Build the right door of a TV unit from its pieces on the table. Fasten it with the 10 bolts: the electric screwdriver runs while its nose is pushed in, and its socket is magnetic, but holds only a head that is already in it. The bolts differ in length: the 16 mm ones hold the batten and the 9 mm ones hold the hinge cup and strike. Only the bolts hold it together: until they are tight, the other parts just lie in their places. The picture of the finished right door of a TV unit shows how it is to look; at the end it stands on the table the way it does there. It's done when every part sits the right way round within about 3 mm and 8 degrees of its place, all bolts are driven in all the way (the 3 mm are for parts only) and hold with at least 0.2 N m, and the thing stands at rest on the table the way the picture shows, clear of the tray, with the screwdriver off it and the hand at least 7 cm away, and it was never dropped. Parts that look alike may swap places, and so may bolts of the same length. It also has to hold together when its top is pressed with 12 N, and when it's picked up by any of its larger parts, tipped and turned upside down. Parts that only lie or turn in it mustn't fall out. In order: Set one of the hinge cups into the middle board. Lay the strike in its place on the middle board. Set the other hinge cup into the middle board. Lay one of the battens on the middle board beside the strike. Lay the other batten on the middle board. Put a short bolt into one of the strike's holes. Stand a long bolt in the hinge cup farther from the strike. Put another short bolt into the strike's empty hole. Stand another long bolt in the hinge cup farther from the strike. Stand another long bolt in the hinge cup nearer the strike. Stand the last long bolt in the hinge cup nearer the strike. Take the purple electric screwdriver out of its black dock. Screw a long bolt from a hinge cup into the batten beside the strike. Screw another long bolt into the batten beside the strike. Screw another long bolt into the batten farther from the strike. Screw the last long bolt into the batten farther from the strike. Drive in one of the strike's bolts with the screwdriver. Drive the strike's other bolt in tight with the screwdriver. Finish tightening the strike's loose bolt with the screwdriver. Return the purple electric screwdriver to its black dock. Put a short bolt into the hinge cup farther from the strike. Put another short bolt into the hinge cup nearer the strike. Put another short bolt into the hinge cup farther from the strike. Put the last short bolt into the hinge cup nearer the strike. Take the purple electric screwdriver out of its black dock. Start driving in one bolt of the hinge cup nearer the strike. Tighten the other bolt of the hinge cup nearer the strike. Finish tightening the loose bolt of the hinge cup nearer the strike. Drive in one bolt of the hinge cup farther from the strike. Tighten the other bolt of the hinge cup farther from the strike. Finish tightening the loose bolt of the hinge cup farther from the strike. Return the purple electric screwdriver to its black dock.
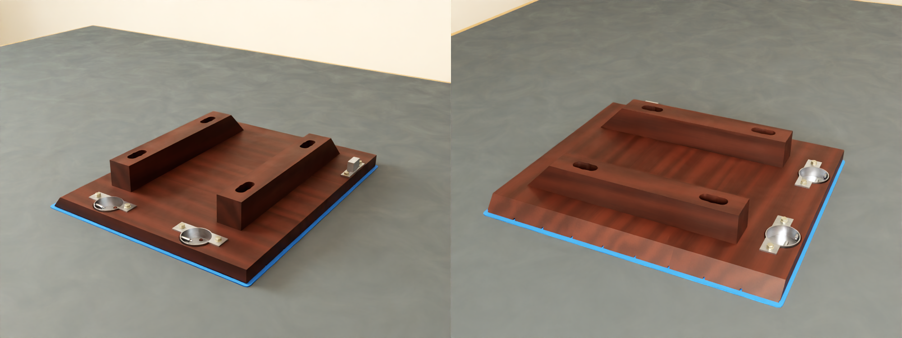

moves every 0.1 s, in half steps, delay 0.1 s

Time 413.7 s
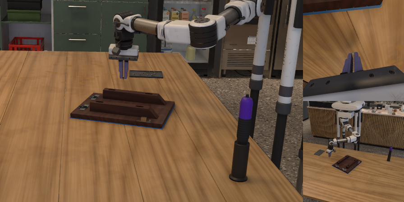C519 R477640727501599513400500508006e545578660

R452494419462508505500
R456494417462508505500
R456494419462506505500
R454496423464506505500
R457504433466506507500
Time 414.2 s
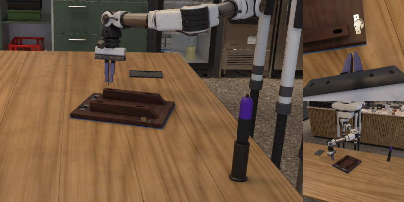C519 R464638705497598480401500515006e537567664

R463512445472506507500
R479520466484504504500
R494524484
R500518496
R500506500500500500500
